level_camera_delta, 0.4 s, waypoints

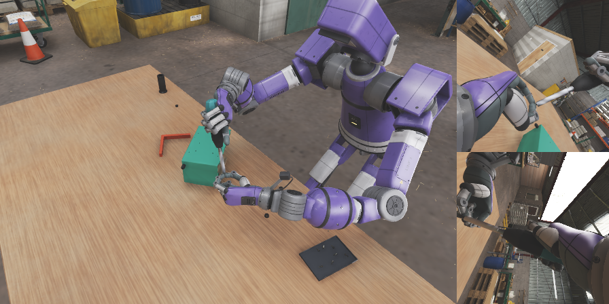R -80 476 643, -79 34 -52, 44 -28 -85, 0, tips 64 97 78, 21 40 88, 5 33 80, -11 26 64. L -22 629 634, -52 5 85, 85 0 52, 0, tips 18 -39 106, 19 -51 108, 7 -45 64, -10 -42 57. Base. Camera 845, 0 65 76, 100 0 0

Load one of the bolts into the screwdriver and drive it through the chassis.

R508496490495467508500t501499501i500499491m500501492r500503493 L500499500500500500500t502497499i501504497m500500500r500499500 B500499500
